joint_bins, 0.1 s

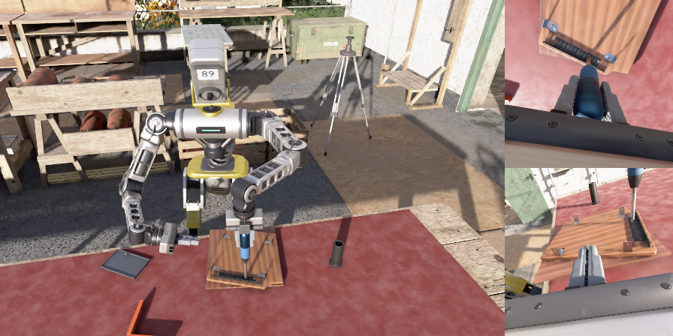R joints 25 26 -30 81 -69 70 -84, 445 -39 79, -3 98 -19, 100 3 0, 2. L joints 94 22 -91 62 -87 92 -136, 564 145 189, -1 1 -100, -6 100 1, 32. Torso joints 373. Base. Camera 1407 168 1005, -85 0 -53, 0 100 0

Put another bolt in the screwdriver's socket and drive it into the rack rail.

128 128 128 128 128 128 128 0 129 128 129 128 129 129 128 52 128 128 128 128
